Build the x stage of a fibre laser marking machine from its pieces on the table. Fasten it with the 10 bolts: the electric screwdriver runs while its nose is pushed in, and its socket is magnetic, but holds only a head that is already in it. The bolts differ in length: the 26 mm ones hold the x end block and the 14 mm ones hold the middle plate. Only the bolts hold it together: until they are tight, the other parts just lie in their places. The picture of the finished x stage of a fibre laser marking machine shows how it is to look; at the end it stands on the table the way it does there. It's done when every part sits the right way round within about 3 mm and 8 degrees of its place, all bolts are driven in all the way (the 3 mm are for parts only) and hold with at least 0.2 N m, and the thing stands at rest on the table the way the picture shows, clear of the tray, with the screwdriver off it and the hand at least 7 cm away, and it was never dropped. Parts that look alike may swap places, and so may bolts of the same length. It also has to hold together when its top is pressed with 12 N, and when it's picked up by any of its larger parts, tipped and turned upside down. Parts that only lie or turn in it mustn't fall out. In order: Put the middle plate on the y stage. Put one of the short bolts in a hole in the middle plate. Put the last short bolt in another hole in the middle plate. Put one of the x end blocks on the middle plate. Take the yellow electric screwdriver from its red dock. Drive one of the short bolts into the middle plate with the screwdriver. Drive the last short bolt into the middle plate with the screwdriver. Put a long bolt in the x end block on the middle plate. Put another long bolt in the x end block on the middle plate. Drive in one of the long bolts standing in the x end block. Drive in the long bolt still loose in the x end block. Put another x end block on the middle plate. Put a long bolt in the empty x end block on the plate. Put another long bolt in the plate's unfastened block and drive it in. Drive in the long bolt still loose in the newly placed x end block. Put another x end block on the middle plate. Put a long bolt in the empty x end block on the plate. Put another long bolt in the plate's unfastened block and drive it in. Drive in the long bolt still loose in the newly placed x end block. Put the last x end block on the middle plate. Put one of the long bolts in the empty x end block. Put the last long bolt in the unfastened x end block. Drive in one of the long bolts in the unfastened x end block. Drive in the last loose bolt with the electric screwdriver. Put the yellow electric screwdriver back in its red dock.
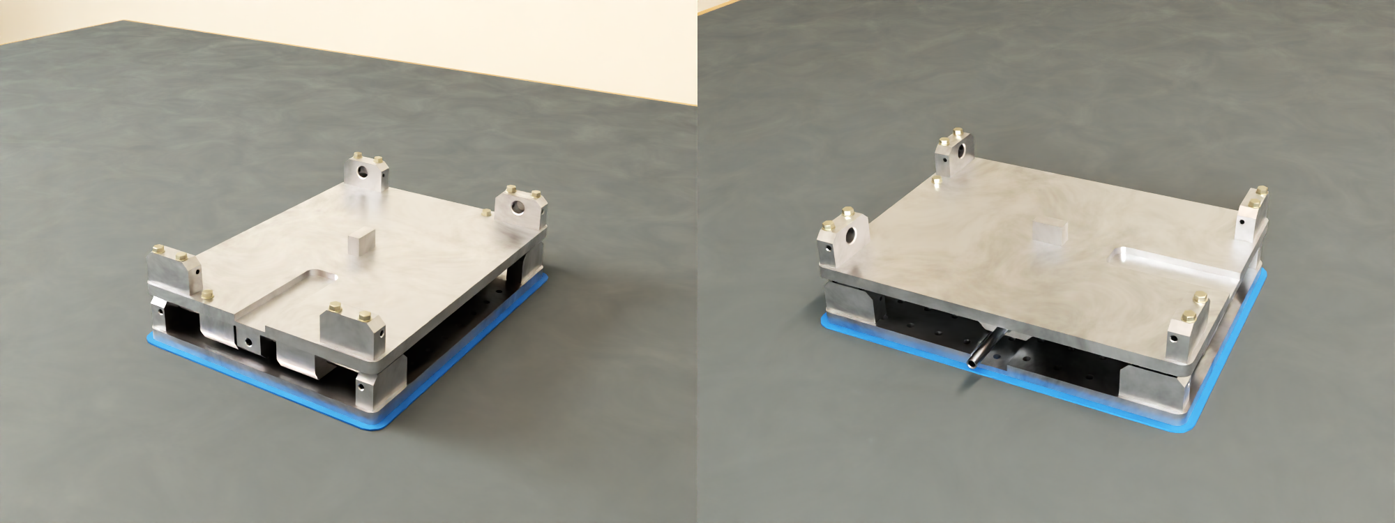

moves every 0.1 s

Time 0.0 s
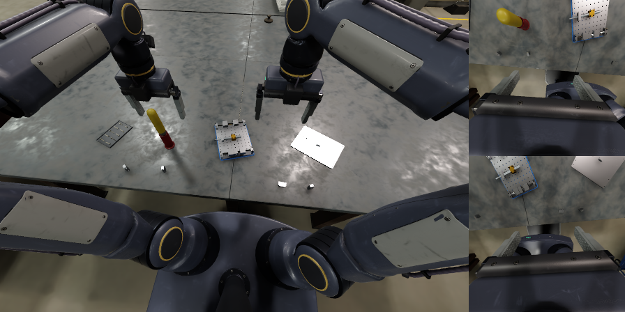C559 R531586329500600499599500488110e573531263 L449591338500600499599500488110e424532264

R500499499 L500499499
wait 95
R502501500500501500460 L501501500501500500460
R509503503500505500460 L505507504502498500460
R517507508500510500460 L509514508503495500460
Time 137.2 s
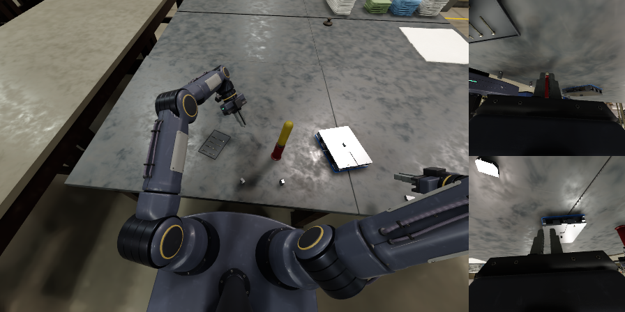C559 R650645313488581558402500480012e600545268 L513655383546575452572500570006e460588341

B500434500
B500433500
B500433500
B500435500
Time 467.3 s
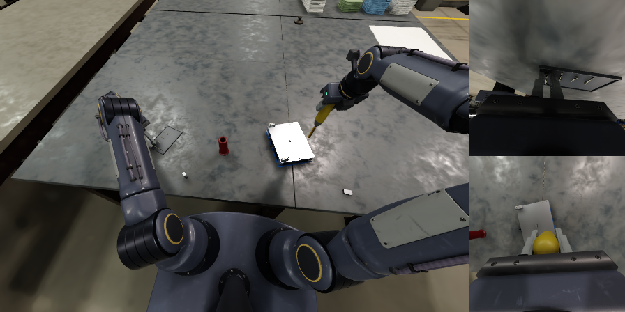C559 R579609362497592539600501504034e579533264 L405670366550578462551509586011e422589335

hold
hold
hold
hold
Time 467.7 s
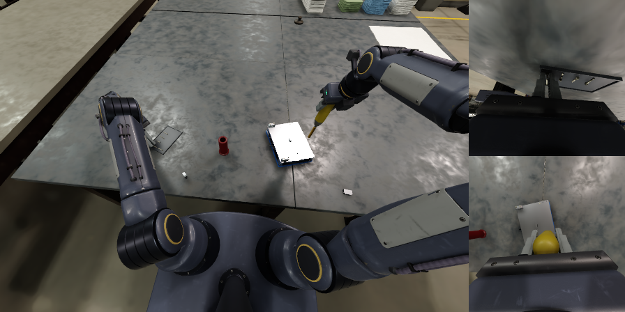C559 R579609363497592539600501504034e579533264 L405670366549578462551510586006e422589335

hold
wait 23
L501500500
L501494500503498501500
L502485500505497504500
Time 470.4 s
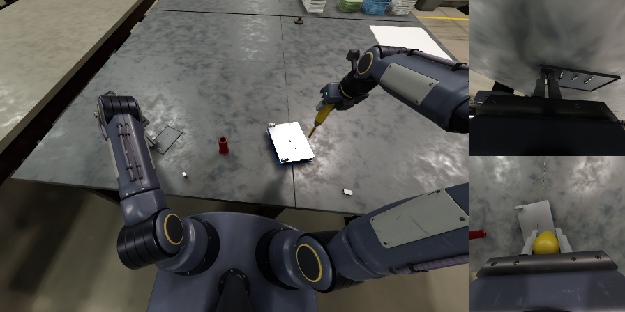C559 R579609362498592539600501504034e579533264 L405668366549580465549508587006e422587335

L506473498506495508500e521460492
L512466497508494512500
L518463496509493513500
L523463494508493514500
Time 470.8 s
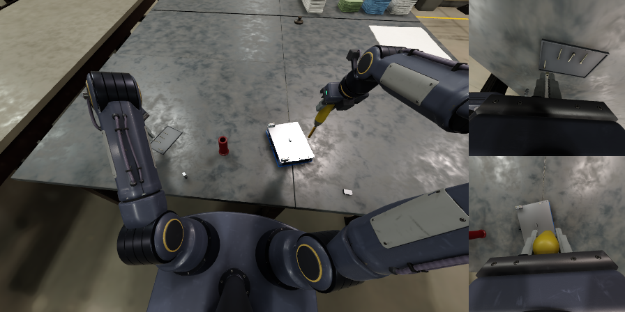C559 R579609362497592539600501504034e579533264 L410655365537590479540505592006e433566329

L528465492508493514500
L532468491508493514500
L533472491507493514500
L533475491506493515500e541469464
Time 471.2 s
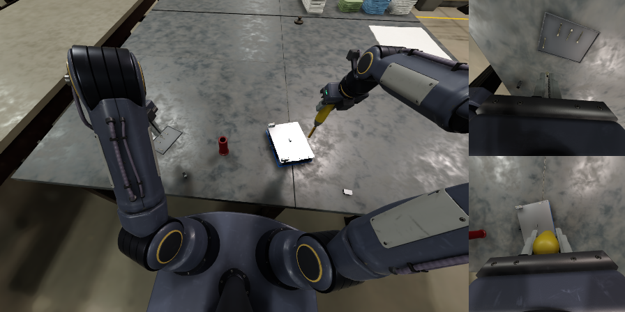C559 R579609363497592539600501504034e578533264 L424642362519598493529501596006e449546313

L528481493505494512500
L522486494504496510500
L513492495502498506500
hold
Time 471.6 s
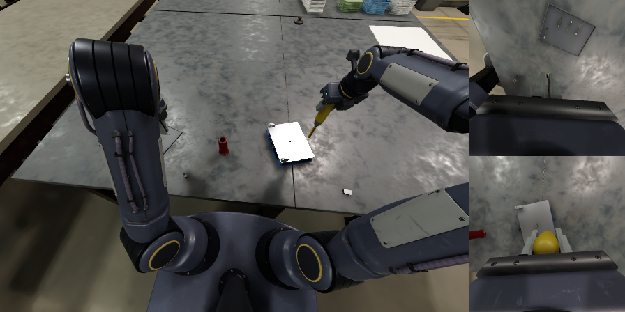C559 R579609363497592539600501504034e578533264 L431637360506600498524500597006e460539302

hold
hold
hold
B500498500
B500490500
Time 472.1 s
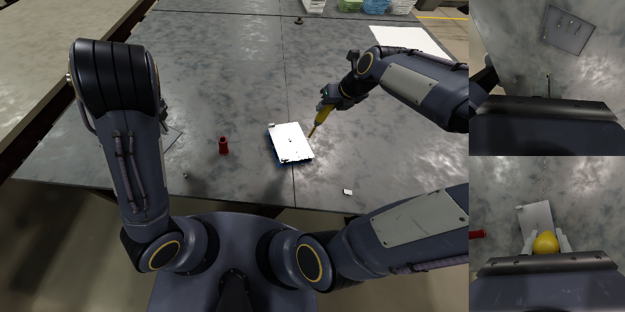C559 R579609363497592539600501504034e579533264 L432637360507600498524500597006e461539302

B500479500
B500468500
B500459500
B500450499
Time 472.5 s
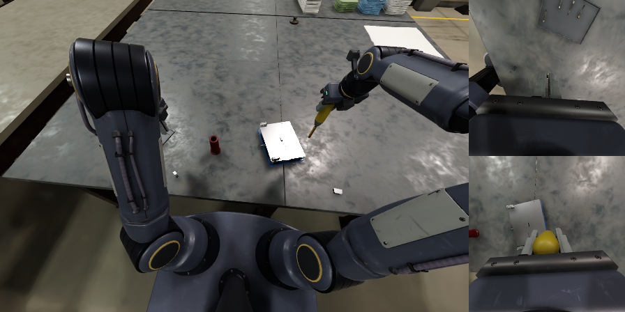C559 R580609362498592539600501504034e579533264 L432637360507600498524500597006e461539302

B500444499
B501437500
B501433500
B500432499
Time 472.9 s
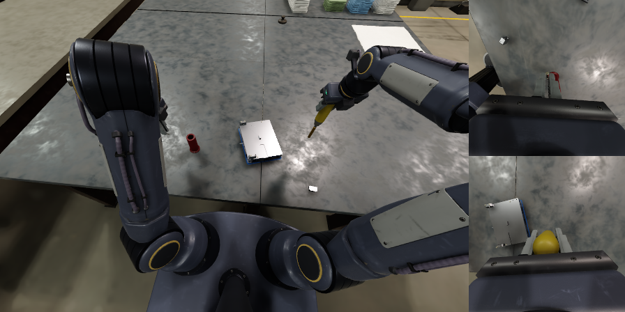C559 R579609363497592539600501504034e578533264 L431637360507600498524500597006e460539302

B500431499
B500434500
B500438500
B500442499
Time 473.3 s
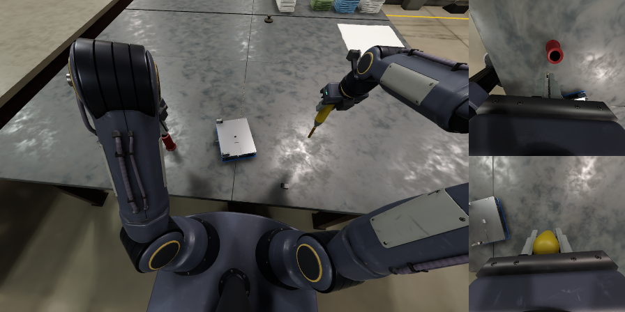C559 R579609363497592539600501504034e578533264 L431637360507600498524500597006e461539302

B500450499
B500458500
B500468500
B500479500
